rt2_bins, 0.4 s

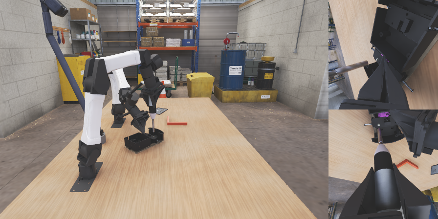R 304 -29 216, 25 30 -92, -77 64 0, 36. L 255 -18 67, 60 -47 -64, -50 40 -77, 0. Camera 368 -1014 498, 0 96 -30, 100 -1 -1

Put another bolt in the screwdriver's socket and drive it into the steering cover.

0 133 137 138 133 105 142 166 128 128 129 129 129 128 255
